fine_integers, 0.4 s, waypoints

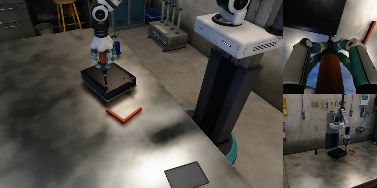R 659 -126 220, 2 0 -100, 41 91 1, 30, tips 0 -22 146, 22 -7 145, 14 19 146, -14 19 146, -22 -7 146. Base. Camera 874 729 773, -34 -68 -65, -90 43 2
65885,-12571,21963,6536,30487,58,3026,0,-2219,14641,2165,-687,14541,1365,1923,14620,-1384,1914,14631,-2191,-670,14636,0,0,0

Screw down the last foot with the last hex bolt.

65908,-12640,21440,6535,30484,59,1540,-300,83,13331,-40,14,13236,-539,-394,12803,323,-989,12506,907,633,12431,3,-11,-5
